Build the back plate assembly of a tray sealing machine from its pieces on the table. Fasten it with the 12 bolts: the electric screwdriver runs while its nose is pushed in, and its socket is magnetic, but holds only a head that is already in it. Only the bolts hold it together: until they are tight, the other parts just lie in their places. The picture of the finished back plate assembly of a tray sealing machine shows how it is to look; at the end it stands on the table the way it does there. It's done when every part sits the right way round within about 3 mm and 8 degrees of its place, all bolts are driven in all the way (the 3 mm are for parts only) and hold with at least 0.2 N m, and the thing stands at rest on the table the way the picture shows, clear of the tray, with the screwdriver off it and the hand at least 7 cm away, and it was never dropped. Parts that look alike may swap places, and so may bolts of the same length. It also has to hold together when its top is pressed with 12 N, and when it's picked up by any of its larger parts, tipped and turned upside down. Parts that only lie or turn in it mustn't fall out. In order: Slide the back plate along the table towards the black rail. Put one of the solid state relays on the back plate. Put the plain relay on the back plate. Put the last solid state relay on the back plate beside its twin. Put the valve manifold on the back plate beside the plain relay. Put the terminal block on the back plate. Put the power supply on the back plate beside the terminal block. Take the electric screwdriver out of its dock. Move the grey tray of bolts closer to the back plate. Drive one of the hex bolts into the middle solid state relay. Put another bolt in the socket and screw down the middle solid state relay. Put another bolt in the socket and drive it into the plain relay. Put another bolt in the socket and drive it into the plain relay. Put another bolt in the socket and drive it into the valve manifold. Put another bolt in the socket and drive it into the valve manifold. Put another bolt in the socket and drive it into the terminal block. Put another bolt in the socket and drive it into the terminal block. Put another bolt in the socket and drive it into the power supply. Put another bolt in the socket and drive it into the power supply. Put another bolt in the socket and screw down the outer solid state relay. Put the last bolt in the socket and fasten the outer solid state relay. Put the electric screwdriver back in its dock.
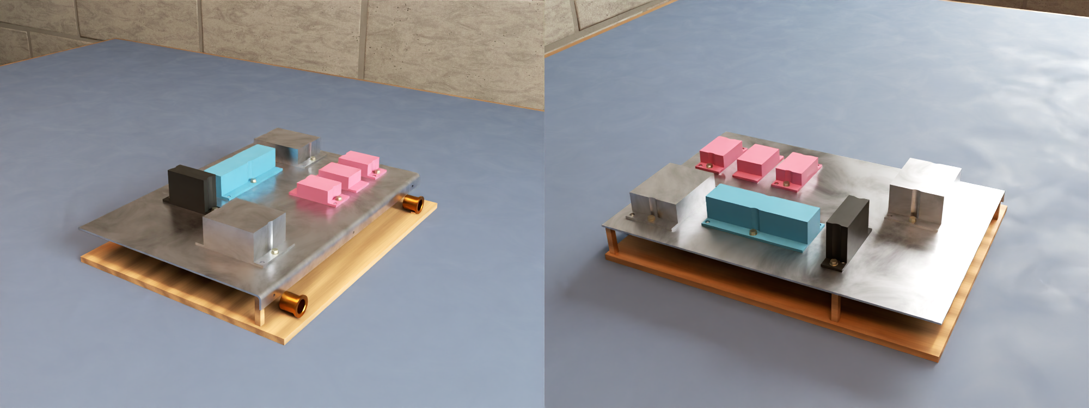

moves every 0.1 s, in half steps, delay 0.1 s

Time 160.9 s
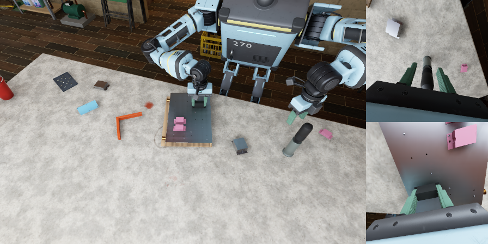C553 R515700424500600500400500505046e459655476 L605665372500600500591500542051e676599398

R499502502
hold
R499502502
R498502501
R498502499
R498502499
hold
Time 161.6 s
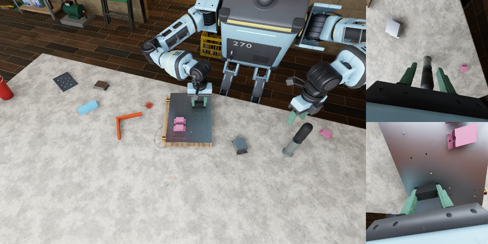C553 R515700424500600500400500505046e459655477 L605665372500600500591500542051e676599398

R500502500
R500504500
hold
R499504502500494500500
R499504502500492500500
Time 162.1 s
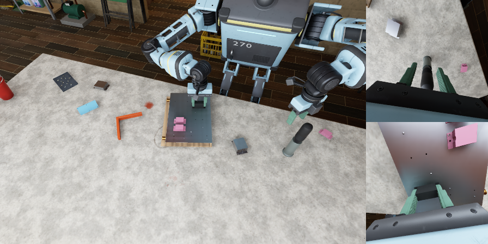C553 R515700424500600500400500504046e459655476 L605665372500600500591500542051e676599398

R499504502500494500500
hold
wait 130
R499504502500496500514
R499502502500500500509 L498492499
R500500500502504499500 L498482499
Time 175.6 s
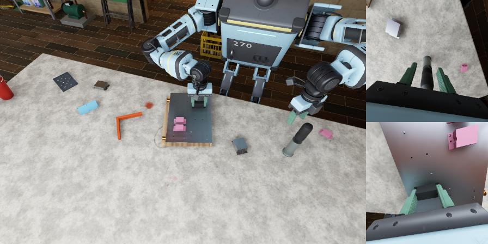C553 R515701424500600500400500503055e459655477 L605665372500600500591500542051e676599398

R501492498 L498466499
R502486501500500500500 L498456499
R502478501 L500452500e501496502
R498470499 L501452498
R494460498 L502466499e502502501
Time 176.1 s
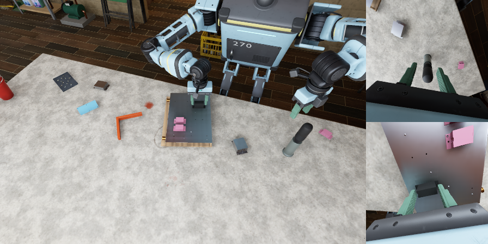C553 R515697424500600500400500505055e459655476 L604654371500600500591500541051e676596399

R488452499e488460497 L500478500
R475452500e481446507 L500490500
R461456500 L500496500
R454470502
R456480503500500500500
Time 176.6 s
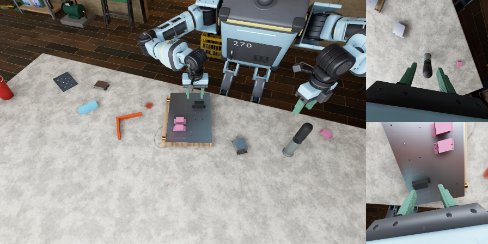C553 R508685424500600500400500505055e456645477 L604650371500600500591500542051e677596399

R465486501
R475492500
R488496499
hold
hold
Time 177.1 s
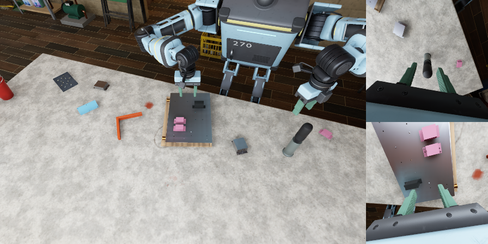C553 R501682424500600500400500505055e453643482 L604650371500600500591500542051e677596399

hold
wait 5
B500503500
B500508500
B500515500
R502500499 B500521500
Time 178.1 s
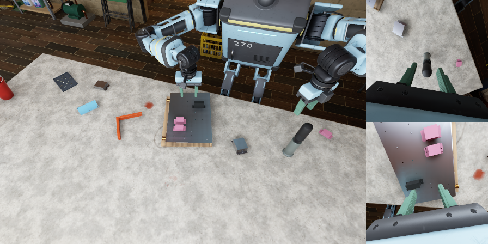C553 R503682424500600500400500505055e454643482 L606650371500600500591500542051e678596398

B501526500
B501530500
B500533500
B500534500
B500534500
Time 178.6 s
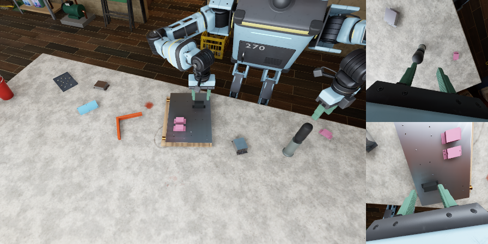C553 R518682418500600500400500505055e468643476 L621650365500600500591500542051e692596393

B501532500
B501530500
B500526500
B500521500
R499500502498500499500 B500516500
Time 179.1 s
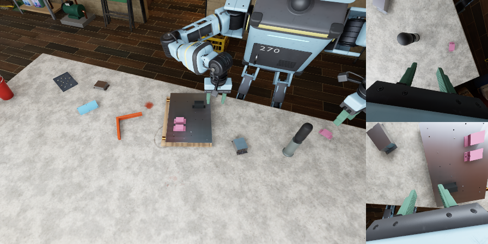C553 R534682411500600500400500505055e484643470 L637650359500600500591500542051e708596387

B500510500
hold
hold
hold
hold
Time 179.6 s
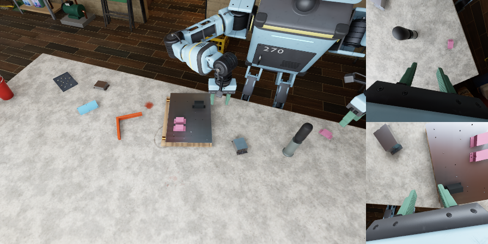C553 R537682411500600499400500505055e488643469 L640650358500600500591500542051e712596385

hold
hold
hold
hold
hold
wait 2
